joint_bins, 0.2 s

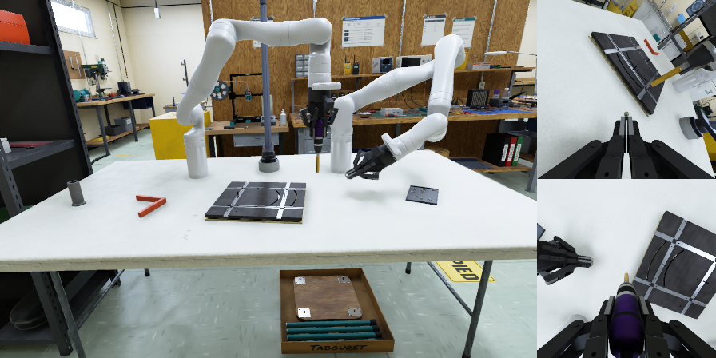R joints 40 52 -55 54 40 90 112, 357 185 243, 0 -1 -100, 24 -97 1, 31. L joints -69 63 -44 117 -13 48 84, 363 307 88, 0 -87 -49, -65 -38 66, 1. Camera 1373 41 430, -94 -3 -33, -2 100 -4

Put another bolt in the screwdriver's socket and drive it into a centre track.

128 128 128 128 128 128 128 63 122 148 115 129 140 124 160 0
